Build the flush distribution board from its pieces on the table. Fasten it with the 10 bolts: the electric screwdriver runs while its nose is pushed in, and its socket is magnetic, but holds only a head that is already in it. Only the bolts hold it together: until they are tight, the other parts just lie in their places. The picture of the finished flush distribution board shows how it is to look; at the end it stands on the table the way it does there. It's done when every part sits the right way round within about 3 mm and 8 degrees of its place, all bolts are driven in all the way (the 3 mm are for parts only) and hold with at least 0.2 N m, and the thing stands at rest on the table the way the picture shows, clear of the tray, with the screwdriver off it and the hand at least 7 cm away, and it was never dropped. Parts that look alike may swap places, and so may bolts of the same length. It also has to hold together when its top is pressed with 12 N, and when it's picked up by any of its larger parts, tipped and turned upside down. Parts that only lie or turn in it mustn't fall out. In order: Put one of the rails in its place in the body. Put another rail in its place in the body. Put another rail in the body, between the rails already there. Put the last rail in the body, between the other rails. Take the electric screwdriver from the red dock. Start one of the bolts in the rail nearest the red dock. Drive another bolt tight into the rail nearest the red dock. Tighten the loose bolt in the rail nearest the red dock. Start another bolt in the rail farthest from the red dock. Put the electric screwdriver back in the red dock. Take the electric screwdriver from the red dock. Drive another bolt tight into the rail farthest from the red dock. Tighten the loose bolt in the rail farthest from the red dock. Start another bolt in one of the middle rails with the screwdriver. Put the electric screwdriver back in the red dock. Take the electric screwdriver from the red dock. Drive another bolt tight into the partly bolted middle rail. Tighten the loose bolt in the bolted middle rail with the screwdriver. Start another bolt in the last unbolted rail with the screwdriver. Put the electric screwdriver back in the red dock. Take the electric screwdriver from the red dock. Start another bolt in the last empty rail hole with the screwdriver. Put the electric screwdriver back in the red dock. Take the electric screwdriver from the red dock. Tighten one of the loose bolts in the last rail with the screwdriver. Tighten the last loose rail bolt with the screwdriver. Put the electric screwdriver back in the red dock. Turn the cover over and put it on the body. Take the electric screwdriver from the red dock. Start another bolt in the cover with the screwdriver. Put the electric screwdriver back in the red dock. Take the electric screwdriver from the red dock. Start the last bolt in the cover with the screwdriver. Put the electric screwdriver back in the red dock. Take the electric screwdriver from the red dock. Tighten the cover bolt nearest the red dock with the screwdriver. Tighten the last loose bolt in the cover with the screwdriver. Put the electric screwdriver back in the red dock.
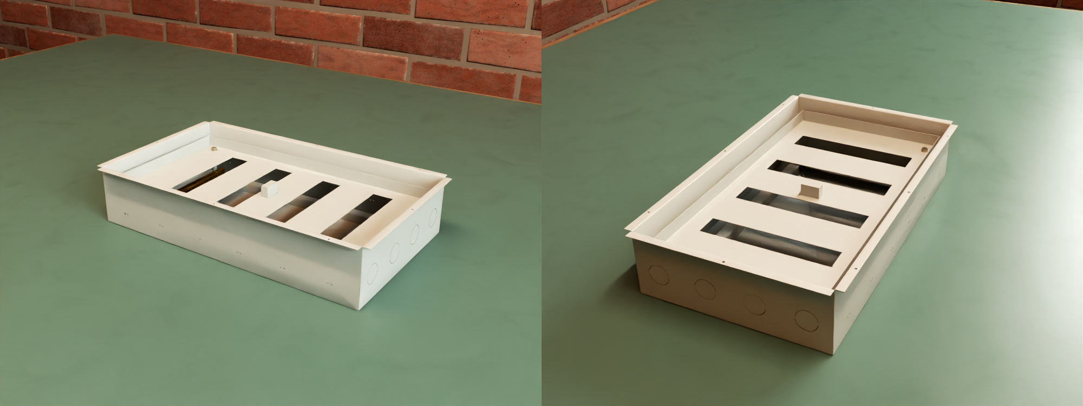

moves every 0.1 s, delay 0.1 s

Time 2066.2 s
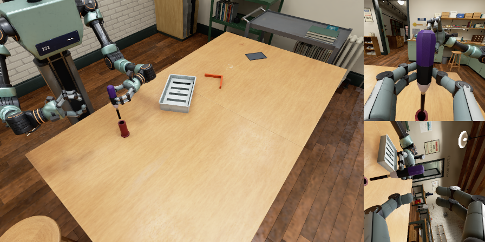C546 R398640415588495548503401485040t500471629i512528631m488528631e289665438 L420656438441506420420501560024t500521645i512479646m488480646e396664539

L500498502
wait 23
Lm500519493
hold
hold
hold
hold
hold
hold
hold
L500502501
L500507501
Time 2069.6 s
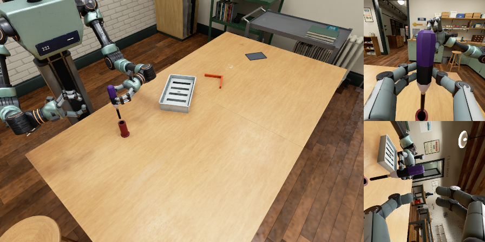C546 R398640415588495548503401485040t500471629i512528631m488528631e289665438 L421656439441506420420502560024t500521645i512479646m488480646e396664539

L500513501
L500520502
L500525502
L500529502
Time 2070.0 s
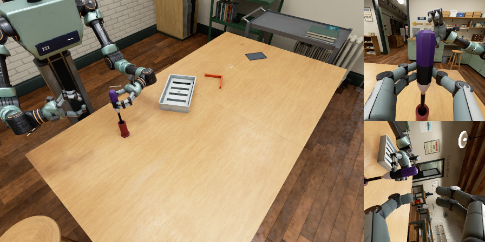C546 R398640415588495548503401485040t500471629i512528631m488528631e289665438 L421664439441506420420501560024t500521645i512479646m488480646e396665539

L499530501
L499528501
L499523502
L500516502
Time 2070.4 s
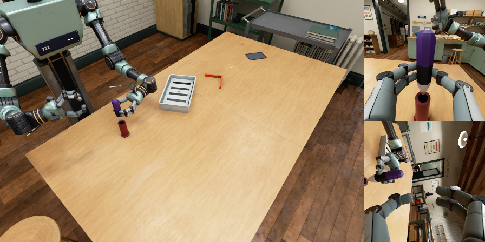C546 R398640415588495548503401485040t500471629i512528631m488528631e289665438 L421678439441506420420501560024t500521645i512479646m488480646e396665540

L500509501
L500504501
hold
hold
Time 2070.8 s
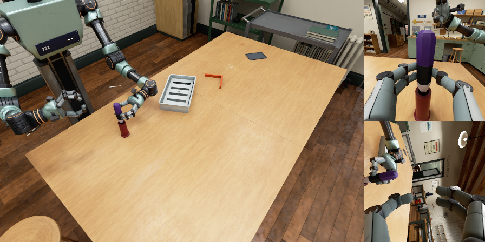C546 R398640415588495548503401485040t500471629i512528631m488528631e289665438 L421682439441506420420502560024t500521645i512479646m488480646e397664539

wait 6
L499499501
L499500501
L499501501
L499501501
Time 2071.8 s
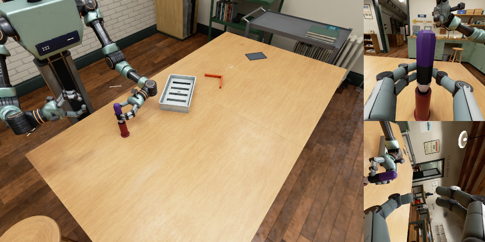C546 R398640415588495548503401485040t500471629i512528631m488528631e289665438 L421683439441507420420501560024t500521645i512479646m488480646e397664539

L499503501
L499504501
L499505501
L499504501
